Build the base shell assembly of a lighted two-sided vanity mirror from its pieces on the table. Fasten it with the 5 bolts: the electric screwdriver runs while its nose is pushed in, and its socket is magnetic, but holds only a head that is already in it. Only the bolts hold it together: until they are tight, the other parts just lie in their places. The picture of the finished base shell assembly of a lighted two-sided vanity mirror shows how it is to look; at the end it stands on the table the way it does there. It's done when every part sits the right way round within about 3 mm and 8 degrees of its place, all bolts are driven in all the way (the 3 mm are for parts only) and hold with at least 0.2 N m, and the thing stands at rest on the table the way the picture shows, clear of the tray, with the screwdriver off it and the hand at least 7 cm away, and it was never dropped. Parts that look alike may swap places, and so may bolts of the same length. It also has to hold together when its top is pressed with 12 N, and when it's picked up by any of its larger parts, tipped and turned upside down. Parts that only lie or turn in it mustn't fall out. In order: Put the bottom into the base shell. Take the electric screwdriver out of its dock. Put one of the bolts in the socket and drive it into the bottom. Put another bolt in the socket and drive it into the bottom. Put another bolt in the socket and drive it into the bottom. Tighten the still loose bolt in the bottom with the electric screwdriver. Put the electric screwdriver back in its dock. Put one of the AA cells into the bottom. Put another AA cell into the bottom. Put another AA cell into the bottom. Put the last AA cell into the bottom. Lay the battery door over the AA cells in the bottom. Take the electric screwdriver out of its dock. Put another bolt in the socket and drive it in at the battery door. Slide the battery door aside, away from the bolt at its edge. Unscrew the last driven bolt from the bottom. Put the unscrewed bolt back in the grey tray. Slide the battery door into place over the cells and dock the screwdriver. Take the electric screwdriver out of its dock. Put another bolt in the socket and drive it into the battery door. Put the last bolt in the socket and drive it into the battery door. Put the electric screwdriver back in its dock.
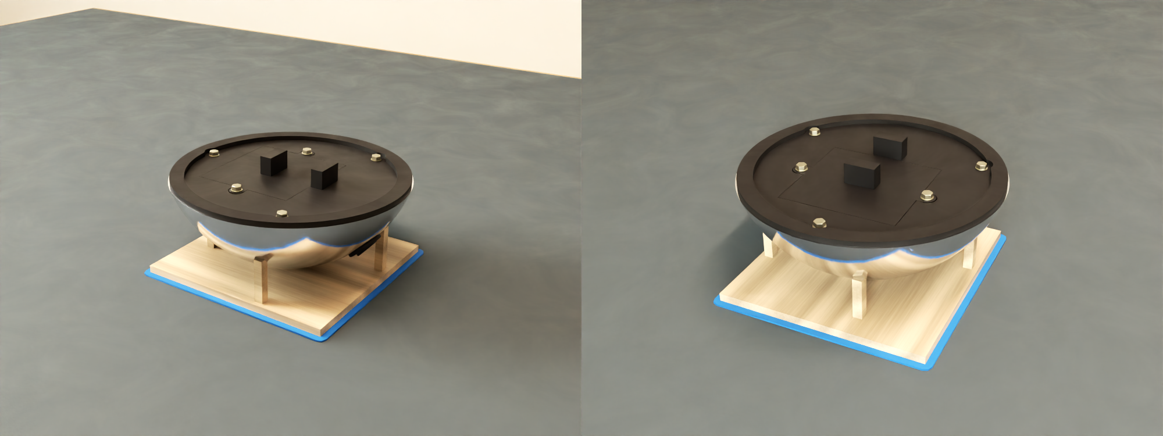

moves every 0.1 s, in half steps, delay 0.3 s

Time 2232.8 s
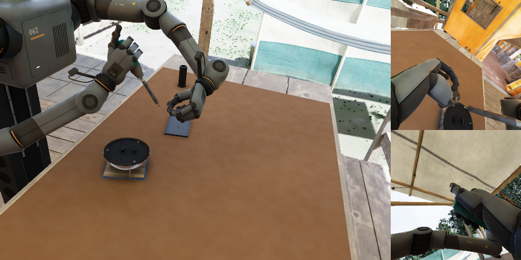C534 R458582483526479594558425468000t571594578i524541590m506532580r488531575e356651422 L487619449413542474465484592000t517459607i524451608m506455566r487458558e468576545

hold
hold
hold
hold
hold
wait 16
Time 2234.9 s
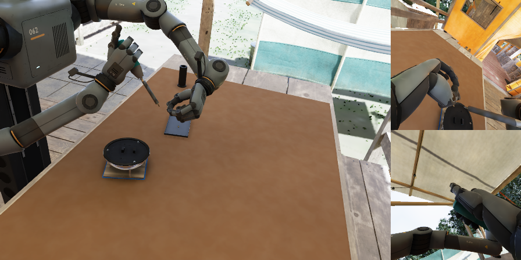C534 R458582483526479594558425468000t571594578i524541590m506532580r488531575e356651422 L487619449413542474465484592000t517459607i524451608m506455566r487458558e468576545

hold
hold
hold
hold
hold
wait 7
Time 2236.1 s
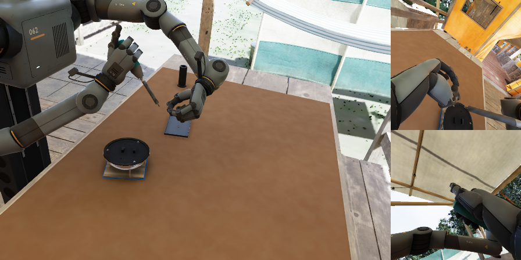C534 R458582483526479594558425468000t571594578i524541590m506532580r488531575e356651422 L487619449413542474465484592000t517459607i524451608m506455566r487458558e468576545

hold
hold
hold
hold
hold
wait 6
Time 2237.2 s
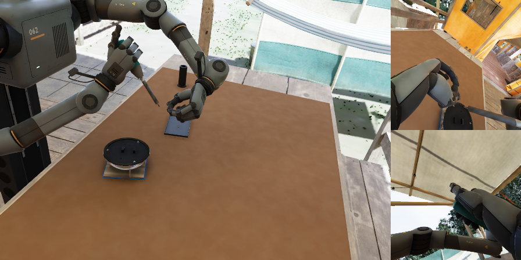C534 R458582483526479594558425468000t571594578i524541590m506532580r488531575e356651422 L487619449413542474465484592000t517459607i524451608m506455566r487458558e468576545

hold
hold
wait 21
R498498501498498501500 L498500501501500497500t501494498i500505497r500500501
R498500501499496504500 L499506503501498491500t502488494i499511493m500501501
R499502498500492511500 L498512505499496485500t502487492i499512491
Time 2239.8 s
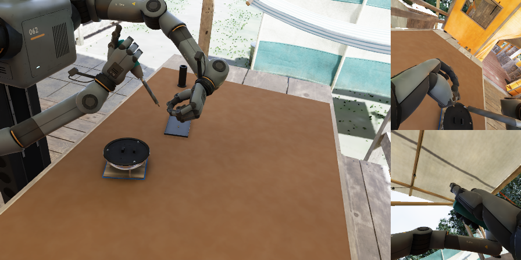C534 R458582483526479594558425468000t571594578i524541590m506532580r488531575e356651422 L487619449413542474465484592000t517459607i524451608m506455566r487458558e468576545

R498508494502488516500 L497520510500492481500t502493496i500506495m500501503r500501503
R495514493503484520500 L498528513500490477500t502500499i500498499m500500506r500501505
R495524491504482524500 L496540518499490473500t502509502i501489502m500500506r500501506
R494530489505480526500 L495548521499490468500t501505502i500494502m500500506r500501505
R493536487506478528500 L496556525499488467500t501509502i501491502
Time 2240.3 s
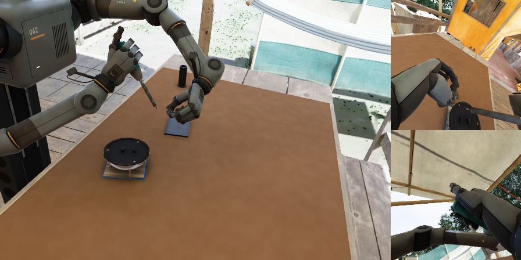C534 R458584482520480596567431471000t571594578i524541590m506532580r488531575e356649418 L487623450420552471460488591000t516456606i524453607m506456568r487459560e468573550

R495538485506478528500 L495556527499488467500
R495540485506478528500 L495560527501486466500
R495538487506478528500 L494560525501486468500
R495540487506478528500 L494560525499488468500
R496538489503478527500 L494558525499488467500
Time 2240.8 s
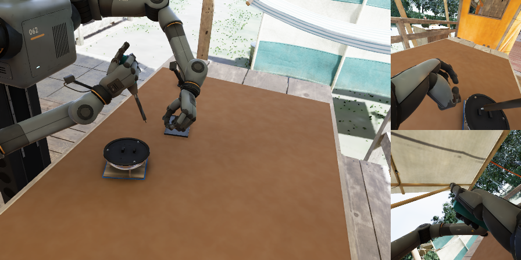C534 R457594479507477597586453483000t571594578i524541590m506532580r488531575e352641406 L486639455442573463449503586000t517465608i525441609m506456575r487460566e468573563

R497534491502480523500 L494560525501488466500
R497528491503484520500 L494558524501488466500
R495524493502488516500 L493554522499488468500
R497520497500488513500 L493550522500488470500
R500514500501490510500 L494542519499490473500
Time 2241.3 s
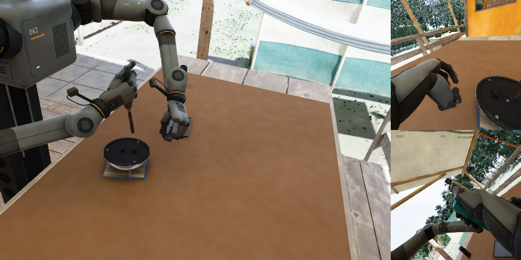C534 R456605475493471595598478500000t571594578i524541590m506532580r488531575e352628392 L485659462476588458442521579001t517466608i525441609m506456575r487460566e464585578

R500506500501494508500 L497534514499492475500
R500502500 L495526510499492479500
R498500501 L496518506498494484500
L497510503500496487500
L499504503501496491500
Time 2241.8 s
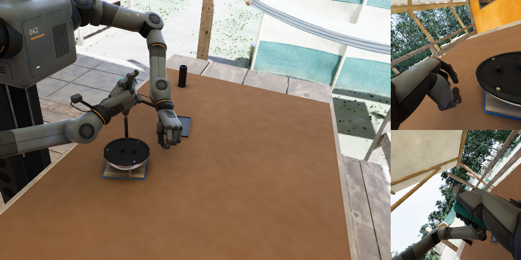C534 R455609475489469594599487507000t571594578i524541590m506532580r488531575e354624389 L485670466502590457442536573001t517466608i525441609m506456575r487460566e459600585

L498500501
hold
hold
hold
hold
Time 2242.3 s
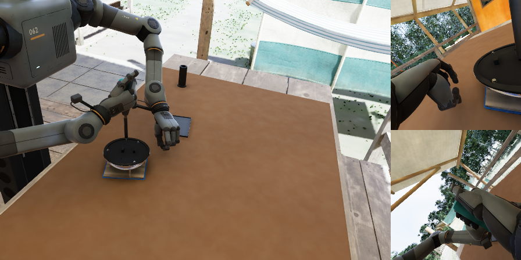C534 R455609475489469594599487507000t571594578i524541590m506532580r488531575e354624389 L485672467509590458443539572001t517466608i525441609m506456575r487460566e457603586

hold
hold
hold
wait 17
Rm500500493
hold
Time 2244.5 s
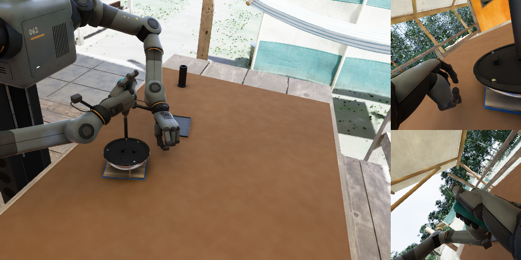C534 R455609475489469594599487507000t571594578i524541590m506532580r488531575e354625389 L485672467509590458443539572001t517466608i525441609m506456575r487460566e457603586

hold
Rr500500495
hold
hold
Rr500500494
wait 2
Ri500498493
Rm500500493
hold
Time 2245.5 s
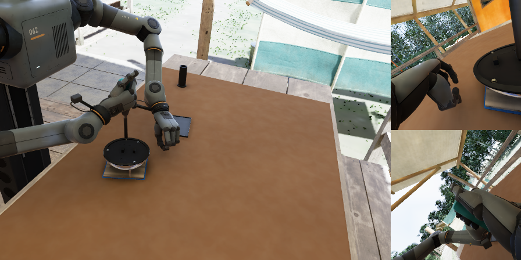C534 R455609475489469594599487507000t571594578i524541590m506532579r488530575e354625389 L485672467509590458443539572001t517466608i525441609m506456575r487460566e457603586

hold
hold
hold
hold
hold
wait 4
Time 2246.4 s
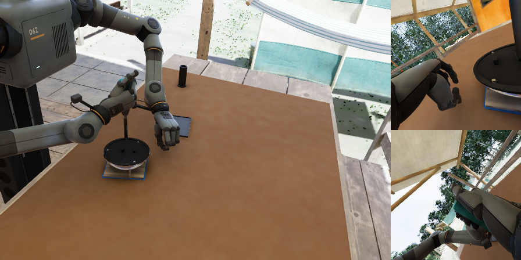C534 R455609475489469594599487507000t571594578i524541590m506531579r488530574e354625389 L485672467509590458443539572001t517466608i525441609m506456575r487460566e457603586

hold
hold
hold
hold
hold
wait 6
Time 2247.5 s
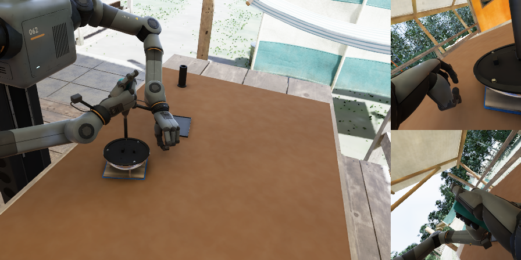C534 R455609475489469594599487507000t571594578i524541590m506531579r488530574e354625389 L485672467509590458443539572001t517466608i525441609m506456575r487460566e457603586

hold
hold
hold
hold
hold
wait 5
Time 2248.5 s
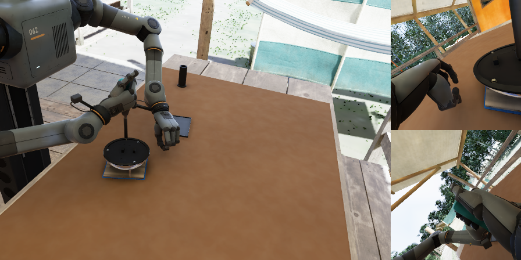C534 R455609475489469594599487507000t571594578i524541590m506531579r488530574e354625389 L485672467509590458443539572001t517466608i525441609m506456575r487460566e457603586

hold
R496502499
R493506498
R493508498
R493506498
R496506499500498500500
R498506501
R500506500
hold
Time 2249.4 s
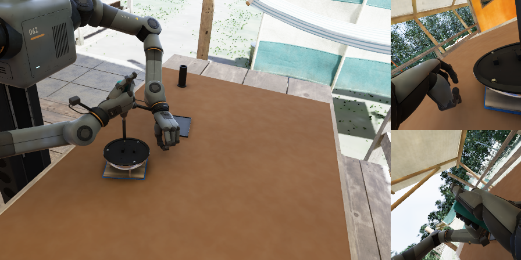C534 R454611474489469594599487507000t571594578i524541590m506531579r488530574e352624389 L485672467509590458443539572001t517466608i525441609m506456575r487460566e457603586

hold
hold
hold
hold
hold
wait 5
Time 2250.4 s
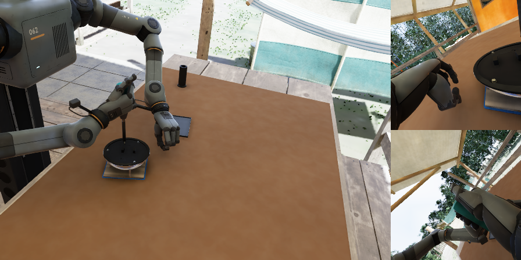C534 R454612474489468594599487507000t571594578i524541590m506531579r488530574e353624389 L485672467509590458443539572001t517466608i525441609m506456575r487460566e457603586

hold
hold
hold
hold
hold
hold
R500500500
R499502498
R499502498
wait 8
R500500500
R501502502
R501502502
R500502500
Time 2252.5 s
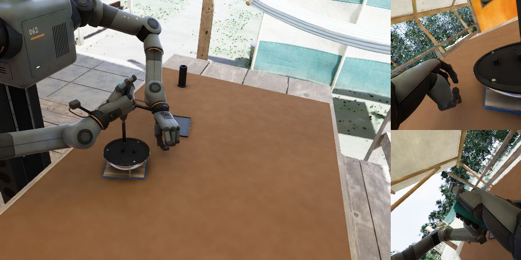C534 R454613474489468594599487507000t571594578i524541590m506531579r488530574e353624389 L485672467509590458443539572001t517466608i525441609m506456575r487460566e457603586

R498502501
R498504501
R498504501
R500502500
R500502500
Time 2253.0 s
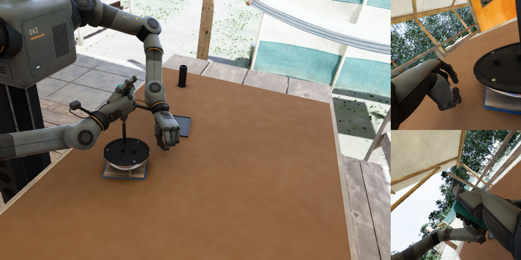C534 R454614474489468594599487507000t571594578i524541590m506531579r488530574e353625390 L485672467509590458443539572001t517466608i525441609m506456575r487460566e457603586

hold
hold
hold
hold
hold
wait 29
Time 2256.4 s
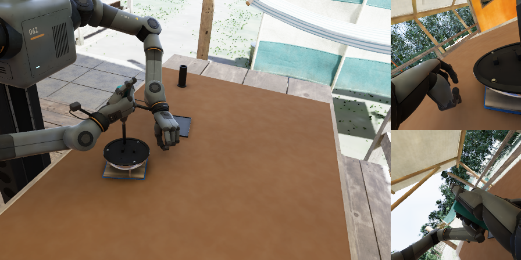C534 R454615474489468594599487507000t571593578i524541590m506531579r488530574e353625390 L485672467509590458443539572001t517466608i525441609m506456575r487460566e457603586

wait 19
R499500503
hold
R500500500
Rm500500493
hold
hold
hold
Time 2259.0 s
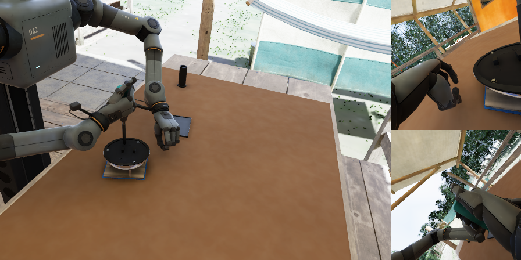C534 R454615474489468594599487508000t571593578i524541590m506531579r488530574e353625390 L485672467509590458443539572001t517466608i525441609m506456575r487460566e457603586

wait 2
R500504500
R500506500
R500508500
hold
R499506498
R501508497
hold
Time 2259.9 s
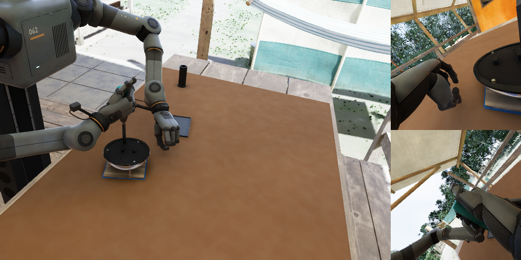C534 R454615474488469594599486508000t571593578i524541590m506531579r488530574e353625390 L485672467509590458443539572001t517466608i525441609m506456575r487460566e457603586

hold
R501508497
hold
R501508497
R501508497
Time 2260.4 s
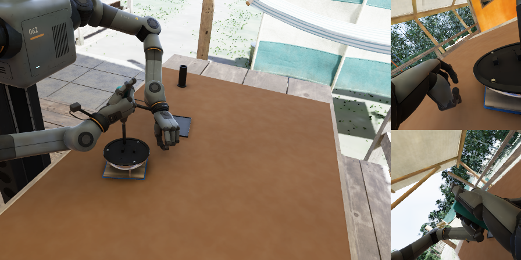C534 R454616474488469594599486508000t571593578i524541590m506531579r488530574e353625390 L485672467509590458443539572001t517466608i525441609m506456575r487460566e457603586

hold
R501508497
hold
R501510497
hold
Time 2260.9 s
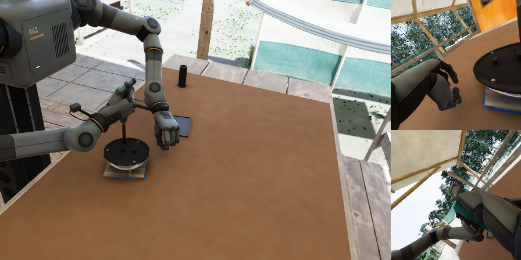C534 R454616474488469594599486508000t571593578i524541590m506531579r488530574e353625390 L485672467509590458443539572001t517466608i525441609m506456575r487460566e457603586

hold
hold
hold
hold
hold
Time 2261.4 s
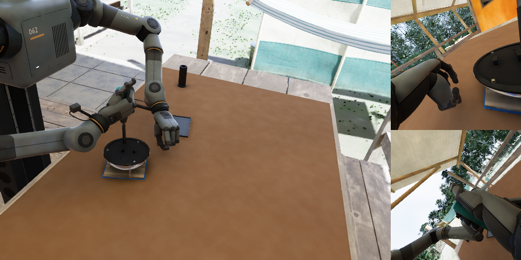C534 R454616475488469594599486508000t571593578i524541590m506531579r488530574e353625390 L485671467509590458443539572001t517466608i525441609m506456575r487460566e457603586

R501510497
hold
R503508497501502502500
hold
hold
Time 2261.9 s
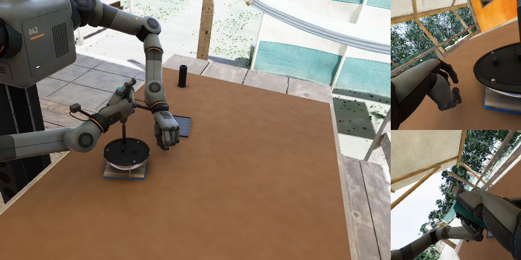C534 R454616475488469594599486508000t571593578i524541590m506531579r488530574e353625390 L485672467509590458443539572001t517466608i525441609m506456575r487460566e457603586

R501510496
hold
hold
hold
hold
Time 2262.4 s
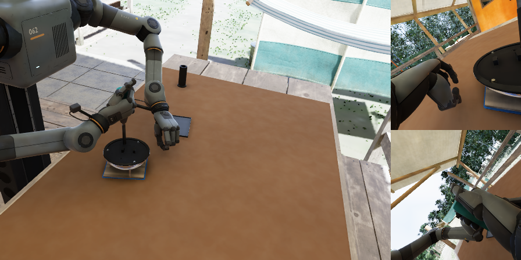C534 R454617475489469594599486507000t571593578i524541590m506531579r488530574e353625390 L485672467509590458443539572001t517466608i525441609m506456575r487460566e457603586

hold
hold
hold
hold
R503510497
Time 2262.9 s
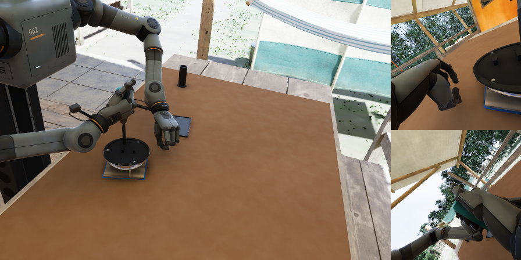C534 R454617475489469595599486507000t571593578i524541590m506531579r488530574e353625390 L485672467509590458443539572001t517466608i525441609m506456575r487460566e457603586

hold
hold
hold
Ri500498493m500500493
Rr500500494
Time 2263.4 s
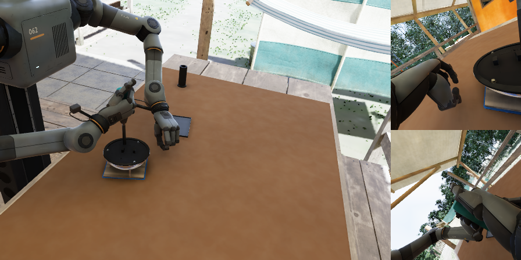C534 R454617475489469595599486507000t571593578i524541590m506531579r488530574e353626390 L485671467509590458443539572001t517466608i525441609m506456575r487460566e457603586

hold
hold
hold
hold
hold
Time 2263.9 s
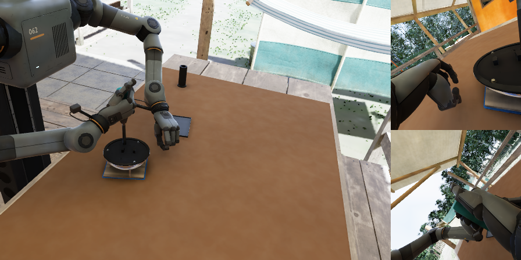C534 R454617475488469594599486507000t571593578i524540590m506531579r488529574e353626390 L485671467509590458443539572001t517466608i525441609m506456575r487460566e457603586

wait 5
Re527452467
hold
L502502499
hold
hold
hold
hold
